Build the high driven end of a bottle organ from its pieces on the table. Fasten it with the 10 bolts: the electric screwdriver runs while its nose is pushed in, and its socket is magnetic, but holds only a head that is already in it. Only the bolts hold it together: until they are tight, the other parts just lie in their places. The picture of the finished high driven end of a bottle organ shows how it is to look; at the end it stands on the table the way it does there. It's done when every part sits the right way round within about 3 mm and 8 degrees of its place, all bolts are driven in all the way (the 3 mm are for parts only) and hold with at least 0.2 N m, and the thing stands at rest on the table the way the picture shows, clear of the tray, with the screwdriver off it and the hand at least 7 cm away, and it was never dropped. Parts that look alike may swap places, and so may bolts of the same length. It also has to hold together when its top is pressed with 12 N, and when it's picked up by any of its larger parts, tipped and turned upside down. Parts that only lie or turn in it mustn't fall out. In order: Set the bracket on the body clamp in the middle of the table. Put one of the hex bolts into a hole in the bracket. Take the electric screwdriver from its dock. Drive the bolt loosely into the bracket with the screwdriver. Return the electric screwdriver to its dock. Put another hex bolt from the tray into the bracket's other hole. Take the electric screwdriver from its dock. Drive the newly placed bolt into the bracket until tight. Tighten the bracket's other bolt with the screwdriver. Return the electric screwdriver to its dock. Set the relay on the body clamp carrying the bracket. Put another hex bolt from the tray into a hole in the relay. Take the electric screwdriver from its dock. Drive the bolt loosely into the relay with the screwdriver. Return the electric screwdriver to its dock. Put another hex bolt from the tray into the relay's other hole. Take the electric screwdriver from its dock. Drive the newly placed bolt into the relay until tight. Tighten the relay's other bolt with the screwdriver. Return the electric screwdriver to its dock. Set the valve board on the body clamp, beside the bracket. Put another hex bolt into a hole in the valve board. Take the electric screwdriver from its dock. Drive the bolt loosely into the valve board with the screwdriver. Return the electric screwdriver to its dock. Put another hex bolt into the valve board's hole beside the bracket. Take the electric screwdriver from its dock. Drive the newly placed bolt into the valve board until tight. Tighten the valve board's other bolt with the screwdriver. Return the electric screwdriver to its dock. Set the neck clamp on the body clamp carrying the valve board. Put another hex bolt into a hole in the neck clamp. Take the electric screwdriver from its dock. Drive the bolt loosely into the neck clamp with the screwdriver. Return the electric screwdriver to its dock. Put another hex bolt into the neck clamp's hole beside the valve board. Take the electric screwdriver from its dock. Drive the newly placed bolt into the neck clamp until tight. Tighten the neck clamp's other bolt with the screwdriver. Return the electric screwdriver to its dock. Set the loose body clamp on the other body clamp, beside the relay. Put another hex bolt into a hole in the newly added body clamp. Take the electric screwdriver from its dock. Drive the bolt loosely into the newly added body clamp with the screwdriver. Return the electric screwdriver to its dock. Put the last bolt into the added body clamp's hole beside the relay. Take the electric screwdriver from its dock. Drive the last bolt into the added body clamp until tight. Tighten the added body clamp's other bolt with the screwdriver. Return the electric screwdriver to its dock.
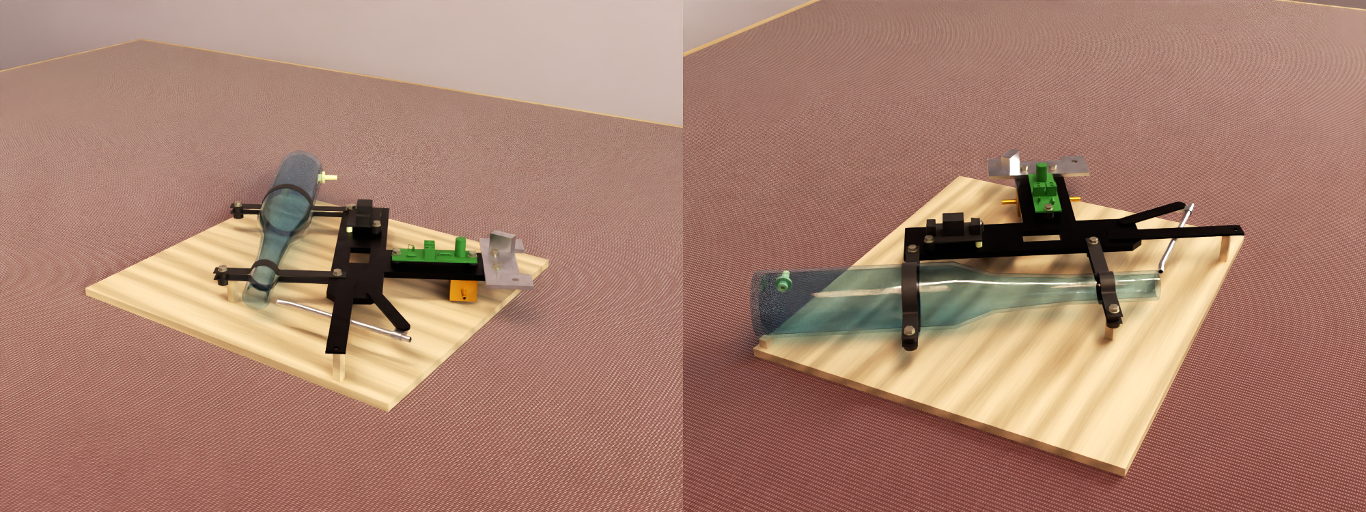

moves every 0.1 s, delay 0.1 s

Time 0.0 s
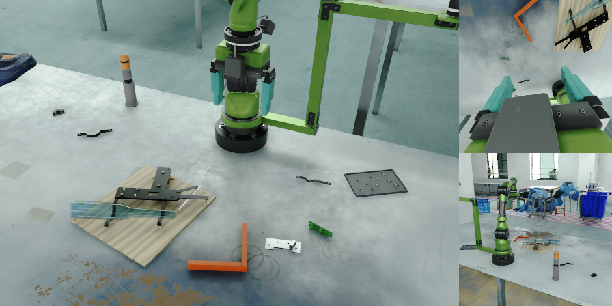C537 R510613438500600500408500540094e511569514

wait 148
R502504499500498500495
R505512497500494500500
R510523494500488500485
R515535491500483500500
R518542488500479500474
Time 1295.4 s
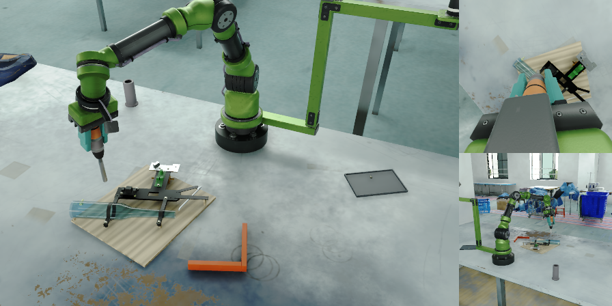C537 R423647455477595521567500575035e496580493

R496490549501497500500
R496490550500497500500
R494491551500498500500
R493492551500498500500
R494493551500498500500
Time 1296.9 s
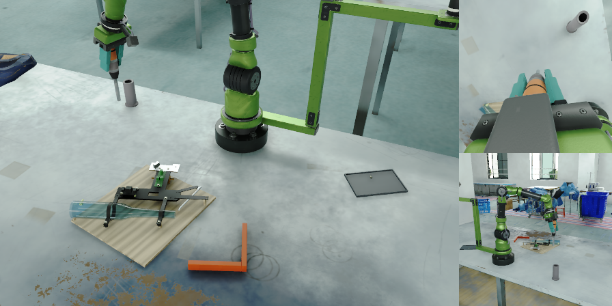C537 R415636537474595517555501583035e506567535

R495501552500497500500
R496502553501497500500
R496502553501498500500
R495503552500498500500
R494505550500497501500
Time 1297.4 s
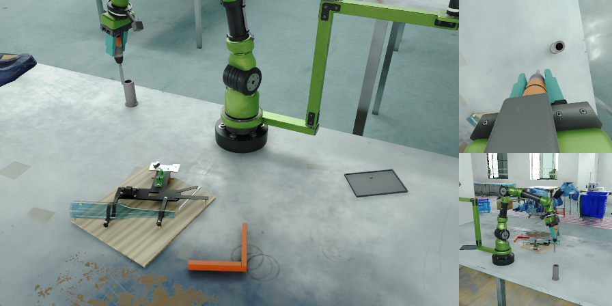C537 R412637562473595515552501586035e500568530

R496507543501497501500
R498508533
R499507524500499500500
R498506517500499500500
R499503510
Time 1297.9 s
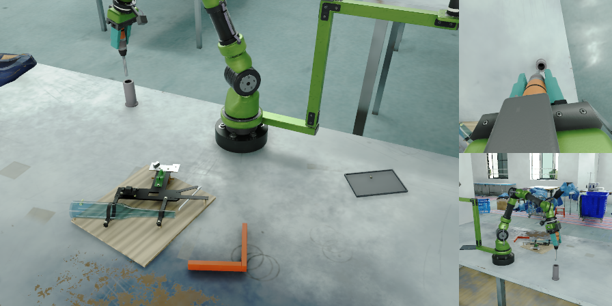C537 R410641586472595514548501588035e485571529

hold
hold
hold
R500500500
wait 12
R500504500
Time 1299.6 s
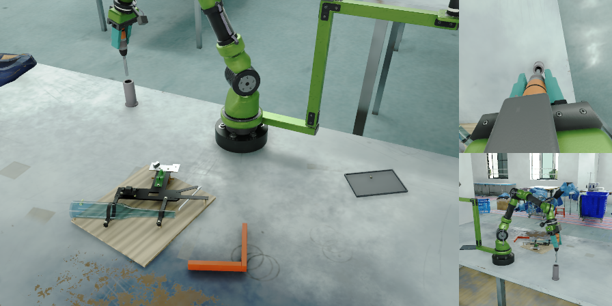C537 R410642588472595514548501588035e483572530

R500511501500499500500
R500520501
R500526500
R499529499
R499530499
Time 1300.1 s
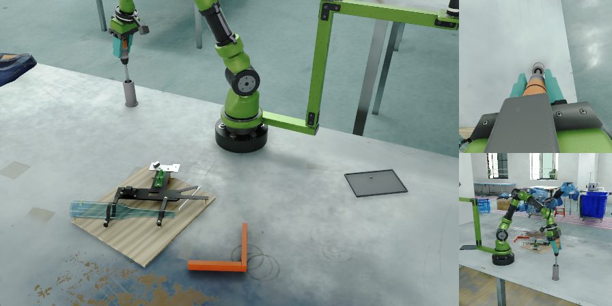C537 R409652588472595514547501588035e480573530

R500527500
R501524500
R501519500
R501515499
R501511499
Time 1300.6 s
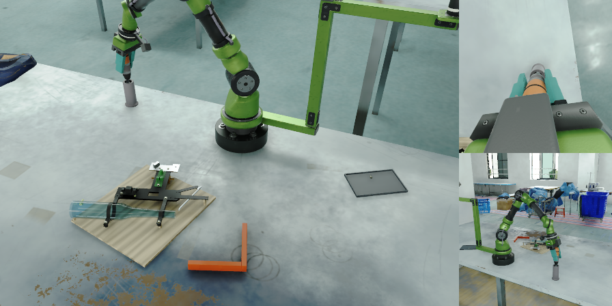C537 R409665589472595514547501588035e475576531

R500510499500500500521
R500507500
hold
hold
hold
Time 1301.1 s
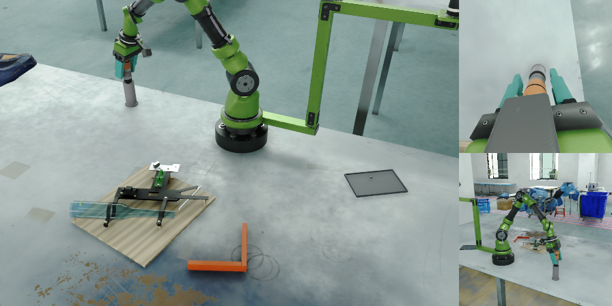C537 R409669588472595514547501588056e473577531

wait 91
R500499500
R502491498
R504482497500500500506
R508473495
R510467495
